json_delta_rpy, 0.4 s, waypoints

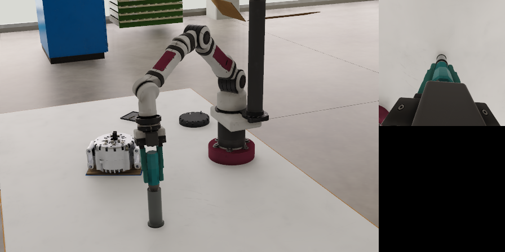R 397 338 910, 1 16 -99, 99 -11 0, 31. Camera 748 1583 1561, -32 -87 -36, -93 36 -2

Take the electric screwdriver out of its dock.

{"arm": {"position": {"x": 0.0, "y": 0.1, "z": 15.0}, "rotation": {"roll": 0.1, "pitch": -0.1, "yaw": -0.4}, "grip": 0.00}}
